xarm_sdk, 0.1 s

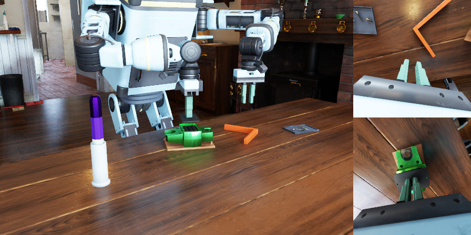R 481 -129 111, 0 1 -100, -89 46 0, 7. L 462 172 115, 0 -1 -100, -43 -90 1, 19. Base. Camera 1346 -773 405, -79 54 -28, 57 82 0
right.set_servo_cartesian([481.1, -129.4, 111.1, -180.0, 0.4, -117.1])
right.set_gripper_position(52)
left.set_servo_cartesian([462.0, 171.9, 114.6, 179.7, -0.1, -25.5])
left.set_gripper_position(147)
base.move(0.0, 0.0, 0.0)

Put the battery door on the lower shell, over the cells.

right.set_servo_cartesian([482.2, -126.4, 111.5, -180.0, 0.5, -116.1])
right.set_gripper_position(0)
left.set_servo_cartesian([461.9, 171.7, 114.7, 179.7, -0.1, -25.5])
base.move(0.0, -0.2, 0.0)
